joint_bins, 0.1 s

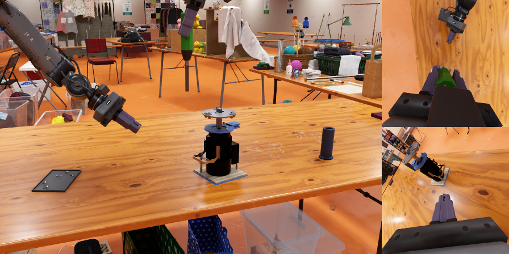R joints -1 47 -94 90 38 4 -118, 167 -138 911, 55 61 -58, 41 -80 -44, 2. L joints 75 24 -96 126 -69 -11 68, 253 -12 1195, -17 -30 -94, -87 49 0, 37. Torso joints 720. Base. Camera 1160 -602 1236, -79 53 -29, 56 83 -1

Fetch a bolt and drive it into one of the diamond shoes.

129 124 127 125 133 133 118 0 128 128 128 128 128 128 128 0 128 128 128 128
